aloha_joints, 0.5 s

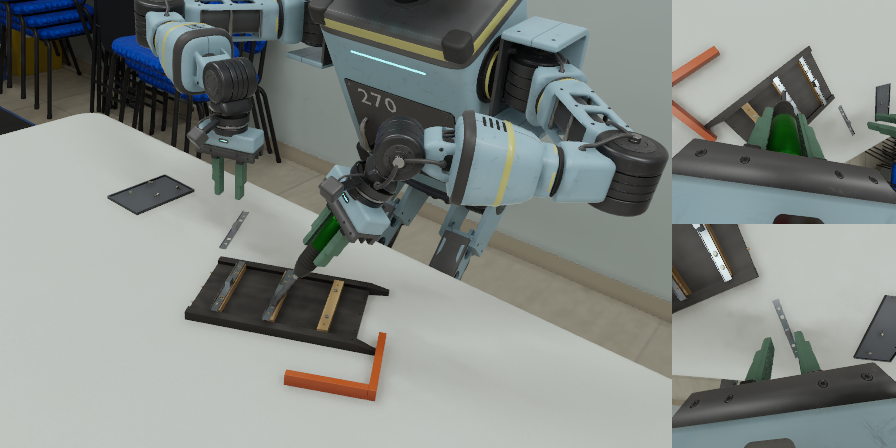R joints 121 35 -94 113 -91 86 -123, 454 -124 863, 0 -1 -100, 36 -93 0, 30. L joints 116 51 -85 109 90 -63 38, 543 160 904, 23 -43 -87, -37 -87 33, 31. Torso joints 360. Base. Camera 1243 707 1461, -70 -51 -50, -63 77 8
[2.020, 0.891, -1.484, 1.895, 1.570, -1.097, 0.661, 0.28, 2.115, 0.603, -1.649, 1.969, -1.587, 1.504, -2.141, 0.27, 0.360, 0.000, 0.000, 0.000]

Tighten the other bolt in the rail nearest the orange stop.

[2.014, 0.879, -1.492, 1.886, 1.562, -1.096, 0.663, 0.00, 2.115, 0.604, -1.649, 1.965, -1.587, 1.503, -2.145, 0.27, 0.359, 0.000, 0.000, 0.000]
